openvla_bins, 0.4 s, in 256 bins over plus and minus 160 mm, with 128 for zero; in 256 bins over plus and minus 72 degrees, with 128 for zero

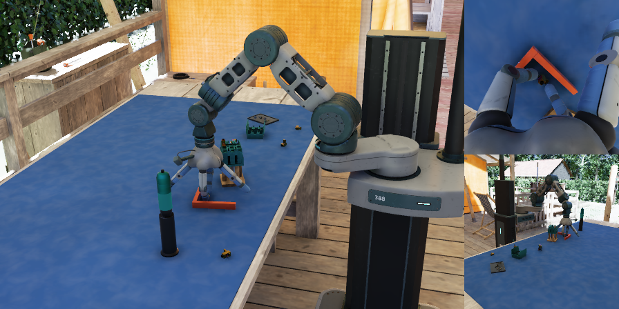R -78 116 1739, 3 92 40, 15 -40 91, 26, tips 0 -23 158, 124 0 138, 0 23 158, -124 0 138. Base. Camera 823, -3 -92 -40

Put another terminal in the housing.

127 128 127 128 128 128 30 128 133 128 128 128 128 128 123 128 128 128 128 128 128 128
